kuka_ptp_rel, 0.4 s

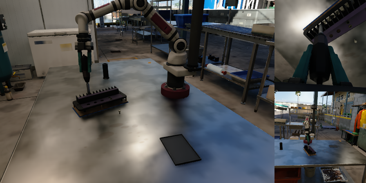R joints 5 39 70 -11 79 -96, 507 -2 201, 8 18 -98, -90 43 0, 33. Camera 518 965 480, -25 -88 -40, -96 29 -2

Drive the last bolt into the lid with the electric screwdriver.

PTP_REL {A1 -0.10, A2 -0.80, A3 -2.22, A4 -1.58, A5 3.67, A6 -0.61}
GRIP(0.1)
